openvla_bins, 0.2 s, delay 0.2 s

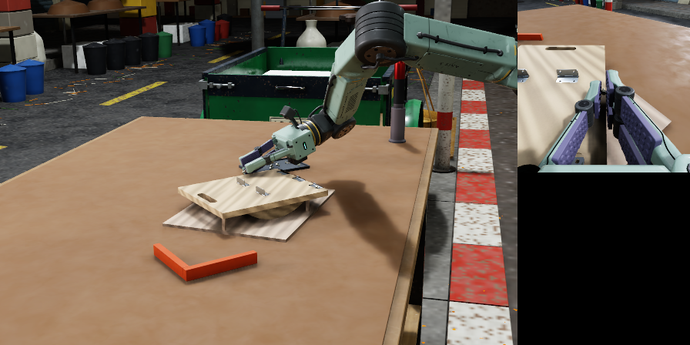R -18 -16 1561, -81 44 -39, -52 -23 82, 5. Base. Camera 483, -2 -96 -28

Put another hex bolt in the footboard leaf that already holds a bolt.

134 120 119 151 156 94 1 128 128 128
